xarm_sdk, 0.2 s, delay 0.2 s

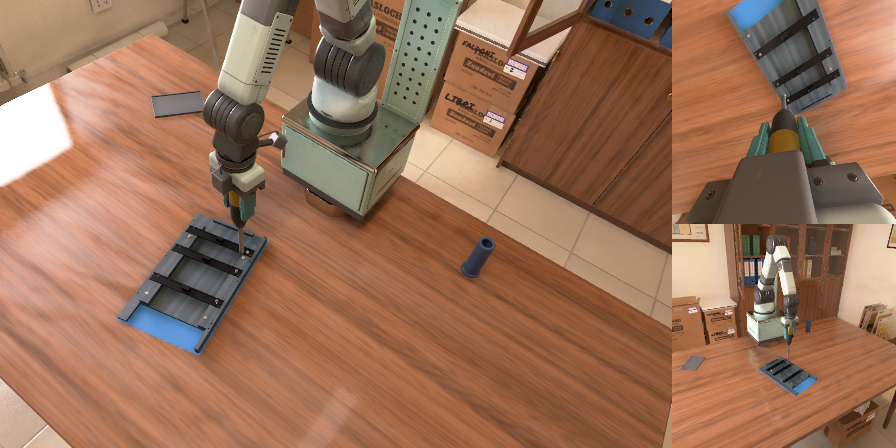R 345 -31 978, 0 0 -100, -11 -99 0, 37. Camera 781 397 1703, -56 -28 -78, -57 81 12
arm.set_servo_cartesian([345.0, -31.3, 977.8, -179.9, 0.0, -6.1])
arm.set_gripper_position(335)

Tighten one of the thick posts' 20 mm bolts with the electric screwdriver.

arm.set_servo_cartesian([346.2, -34.0, 956.7, -179.9, 0.0, -7.3])
arm.set_gripper_position(0)
